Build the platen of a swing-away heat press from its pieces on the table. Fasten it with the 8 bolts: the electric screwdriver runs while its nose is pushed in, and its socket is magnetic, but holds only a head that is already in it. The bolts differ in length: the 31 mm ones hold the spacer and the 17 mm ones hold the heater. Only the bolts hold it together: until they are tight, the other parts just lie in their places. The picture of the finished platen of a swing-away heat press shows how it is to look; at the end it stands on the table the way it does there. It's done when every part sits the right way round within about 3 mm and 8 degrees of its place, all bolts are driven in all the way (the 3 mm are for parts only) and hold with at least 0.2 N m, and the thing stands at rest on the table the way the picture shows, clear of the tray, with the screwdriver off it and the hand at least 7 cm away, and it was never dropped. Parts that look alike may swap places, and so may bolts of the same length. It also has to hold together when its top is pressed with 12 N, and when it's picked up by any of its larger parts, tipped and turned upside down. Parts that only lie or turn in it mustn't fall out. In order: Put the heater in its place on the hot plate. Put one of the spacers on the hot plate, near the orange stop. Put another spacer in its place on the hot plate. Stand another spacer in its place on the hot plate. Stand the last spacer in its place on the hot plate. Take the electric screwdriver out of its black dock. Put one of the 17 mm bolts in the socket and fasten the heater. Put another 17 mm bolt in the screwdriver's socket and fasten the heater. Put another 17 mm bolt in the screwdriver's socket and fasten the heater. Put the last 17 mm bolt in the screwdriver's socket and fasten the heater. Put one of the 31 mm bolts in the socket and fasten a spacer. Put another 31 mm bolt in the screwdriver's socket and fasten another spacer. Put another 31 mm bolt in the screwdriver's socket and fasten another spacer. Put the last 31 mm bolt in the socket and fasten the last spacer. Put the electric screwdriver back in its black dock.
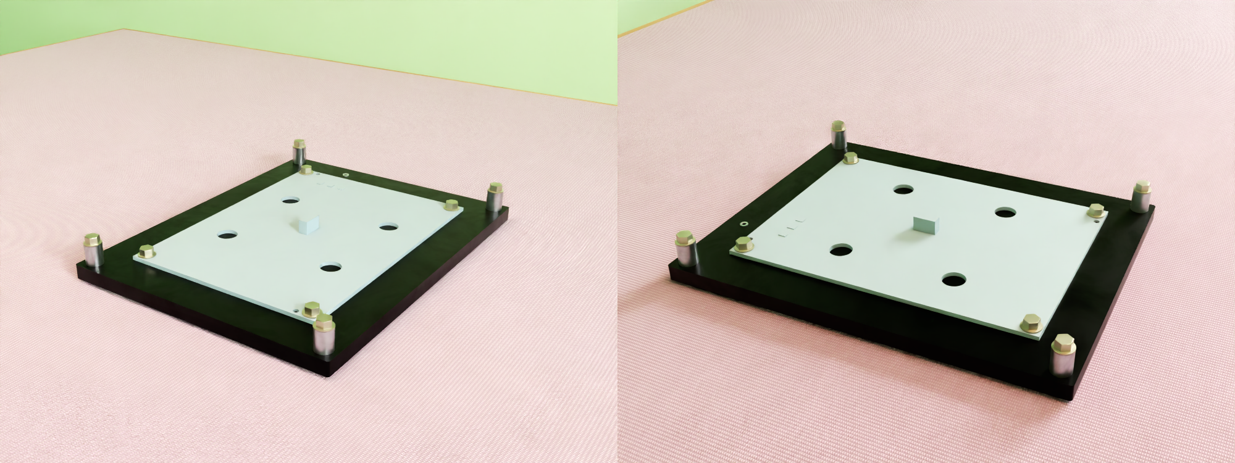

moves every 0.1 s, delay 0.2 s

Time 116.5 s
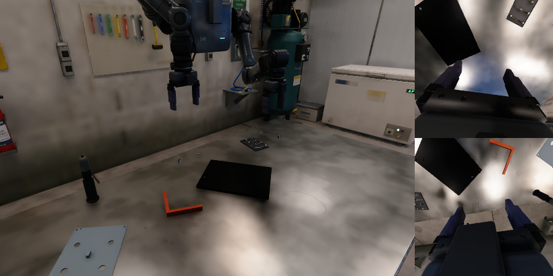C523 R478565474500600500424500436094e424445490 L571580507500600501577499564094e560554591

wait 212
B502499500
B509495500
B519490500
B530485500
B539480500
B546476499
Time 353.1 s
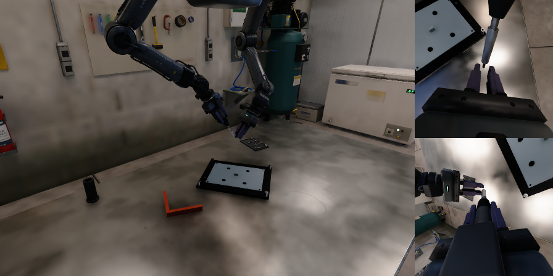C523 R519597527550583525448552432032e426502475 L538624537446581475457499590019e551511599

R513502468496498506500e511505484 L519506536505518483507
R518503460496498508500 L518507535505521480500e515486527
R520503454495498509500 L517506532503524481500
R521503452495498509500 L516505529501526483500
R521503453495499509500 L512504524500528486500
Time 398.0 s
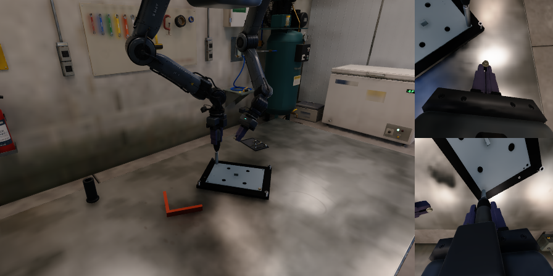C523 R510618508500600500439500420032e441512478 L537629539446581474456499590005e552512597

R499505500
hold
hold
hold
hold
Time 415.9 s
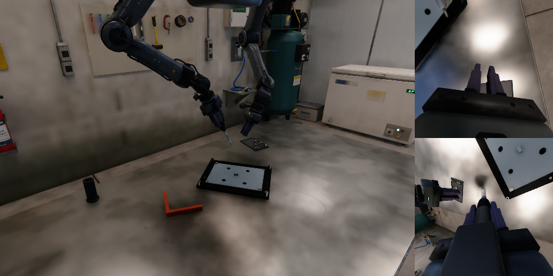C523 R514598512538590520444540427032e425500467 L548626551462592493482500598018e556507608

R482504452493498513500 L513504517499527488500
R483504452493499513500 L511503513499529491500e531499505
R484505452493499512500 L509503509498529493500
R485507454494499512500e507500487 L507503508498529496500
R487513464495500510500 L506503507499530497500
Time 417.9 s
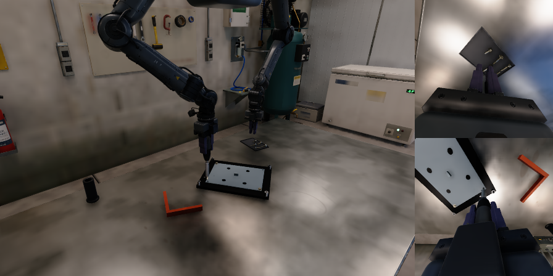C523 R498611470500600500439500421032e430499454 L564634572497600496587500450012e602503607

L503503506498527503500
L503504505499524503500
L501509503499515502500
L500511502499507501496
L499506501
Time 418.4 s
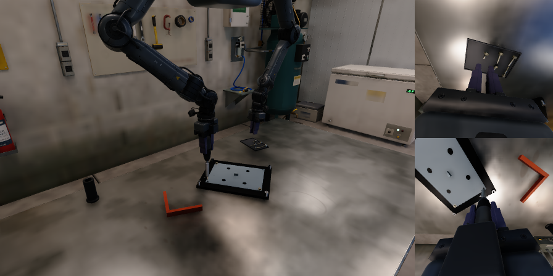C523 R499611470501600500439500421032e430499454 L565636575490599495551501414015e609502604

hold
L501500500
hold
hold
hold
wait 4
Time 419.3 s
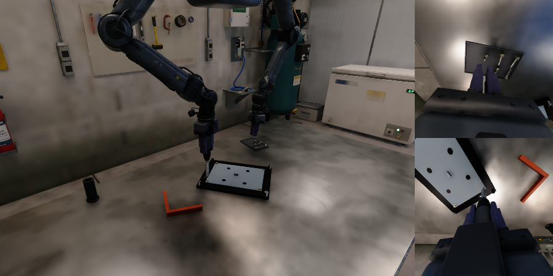C523 R498611470500600500439500421032e430499454 L565638576489599495548501412011e608504602

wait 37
R500500500 L499503500500501500500
R500504500 L498512500500506500500
R499508499 L497518499500509500500
R499507499 L498515499500507500500
R500504500 L500510500
R501504501 L501507500
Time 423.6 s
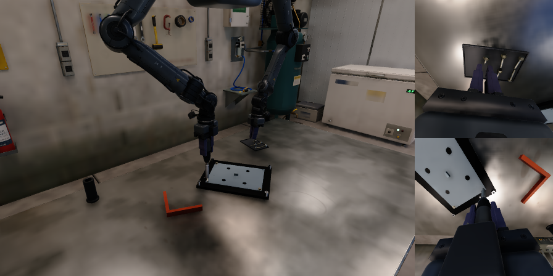C523 R498613470500600500439500421032e431500454 L564644576489599496540501408011e605507599

R500505501500500500500 L500506500500501500500
R501505500 L500506500
L500505500
R501503500 L501504500
L501503500
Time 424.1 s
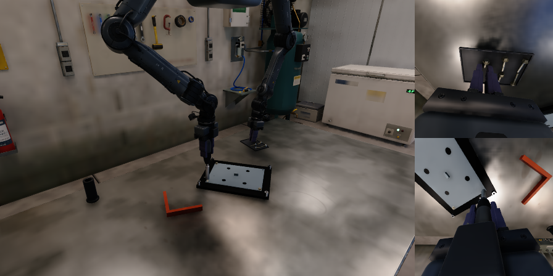C523 R499615470500600500439500420032e432501455 L564648576489599496538501408011e602510596

R500499501
R499499501 L500501500500500500489
R498499501
R499499500
R499499499
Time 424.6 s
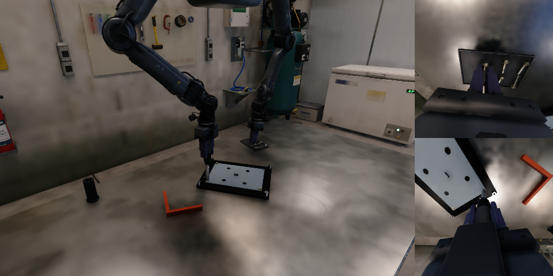C523 R499615470500600500439500421032e432501455 L565649576489599496538501408011e601510595

R500499499
R501499499
hold
hold
R500500501
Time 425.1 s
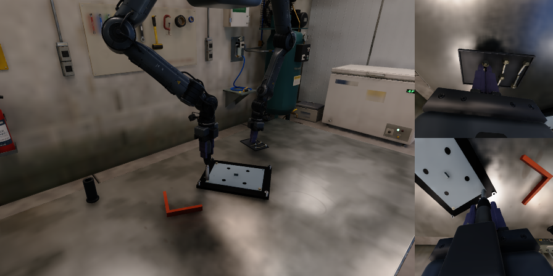C523 R499615470500600500439500421032e432501455 L565649576489599496538501408005e601510595

hold
hold
hold
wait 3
L500497500
R500501500 L500488499e512494504
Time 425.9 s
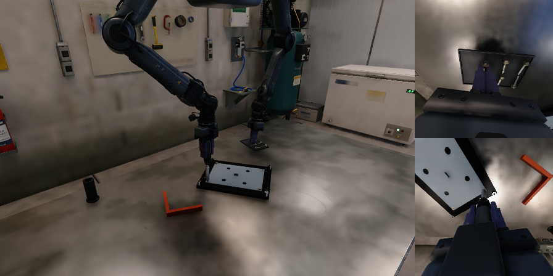C523 R499615470500600500439500421032e432501455 L565649576489599496538501408005e601510595

R500503500 L500477499
R500503500 L500470500501497499500
R500503500 L498471500501492499500
L497481498501483499500
R500503500 L498491496501475498500
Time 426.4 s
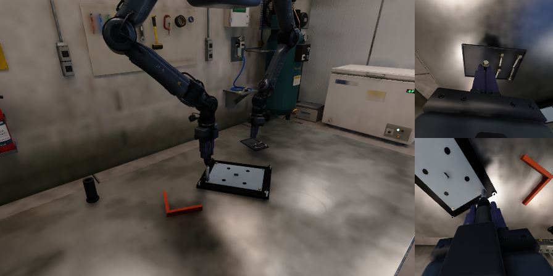C523 R499616470500600500439500421032e432502455 L565640575490599497540501408005e608505599

L497496494501471497500
L497497493502470497500
R500502501 L497497494503469498500
R500503501 L498497495503469498500
L497497495503470498500
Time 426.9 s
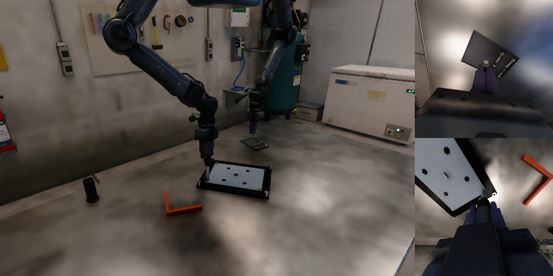C523 R499616470500600500439500421032e433502455 L563634573495600496577501436005e605503606

L496497494503470499500e488502504
R500503501 L497498494503469499500
R500504501 L498498495503469499500
L496497495504469500500
R499503501 L496496495504469501500
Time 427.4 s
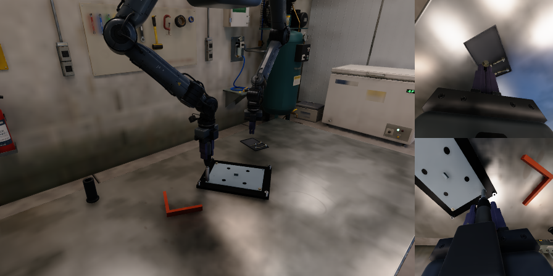C523 R499617470500600500439500421032e433502455 L562632570500600500599500485005e597504609

L495497494503470501500
L495497495503470501500
R500503501 L495497495503469502500
L495497495502469502500
R500503500 L495497494502469502500e481500505
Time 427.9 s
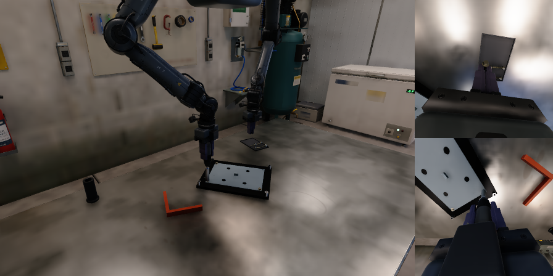C523 R499617470500600500439500420032e433502455 L559631566496600507587500549005e586505613

L495497494502470502500
R500503500 L495497493502470503500
L493497493502469504500
R499504501 L492496490502470506500
L490496487502471509500
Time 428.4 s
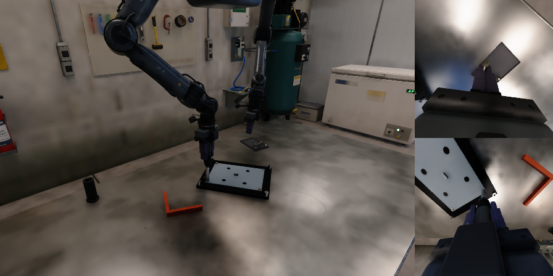C523 R499617470500600500439500420032e433502455 L556629562488599506544500590005e574504615

L487496483501472512500
L484495479500473515500e475506486
L481494475498475518500
R500504500 L480494473496477519500
L479499474495480518500
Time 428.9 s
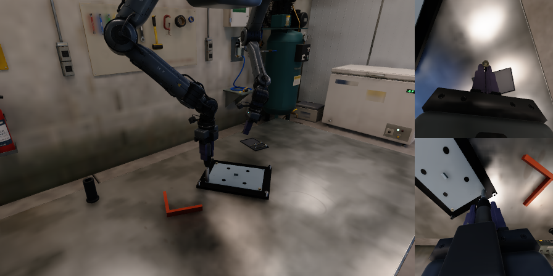C523 R499618470500600500439500420032e433502456 L550627555470595498494500600005e558506611

L480504476495484515500
R499503500 L482509482496491508500
R499504500 L485512490498497503500
L492508497
L499502499
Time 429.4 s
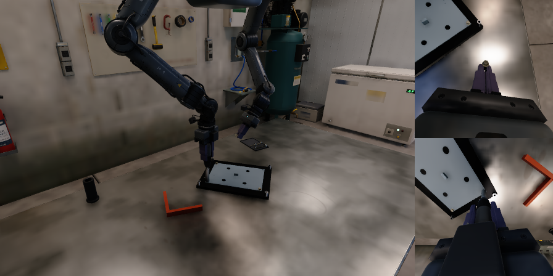C523 R499618470500600500440500420032e433503456 L538627540446581475457500590005e552511599

R499504500
hold
R499505500
hold
hold
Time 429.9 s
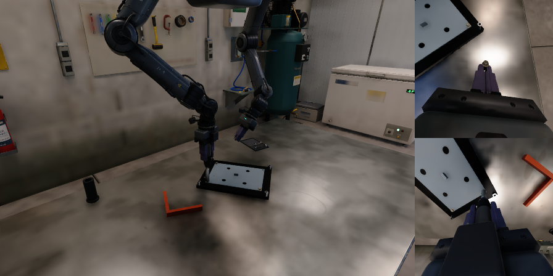C523 R499618470500600500439500420032e433503456 L536629539446580474457500590005e552512597

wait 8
R499500500
R500491500
R500482500
R499476500e492490493
R500471503
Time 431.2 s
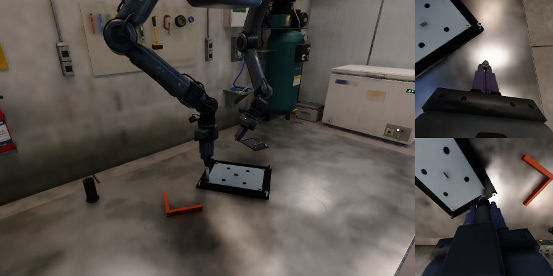C523 R499617470500600500439500421032e432502455 L536629539446580474457500590005e552512597

R502468506501500498500
R505473516503500495500
R509483528504500492500
R515490540505501490500
R518493549507501487500
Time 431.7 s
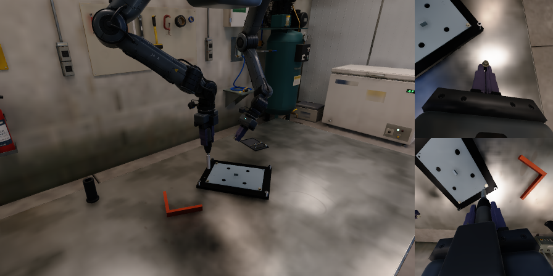C523 R500601473504600502439504421032e426496453 L536629539446580474457500590005e552512597

R519493552507501486500
R518492552507501486500
R519492552508502485500
R518492552508502486500e500507520
R516493550507502487500
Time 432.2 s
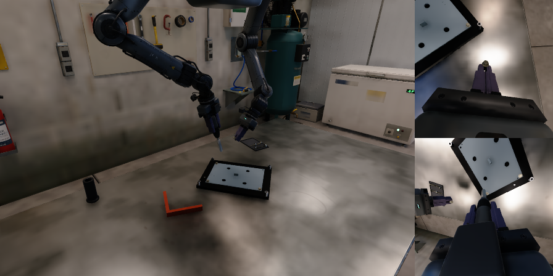C523 R509597500527595514442528424032e423497460 L536629539446580474457500590005e552512597

R515494545506503488500
R512498534505502491500
R510505520503501495500
R507506509
hold
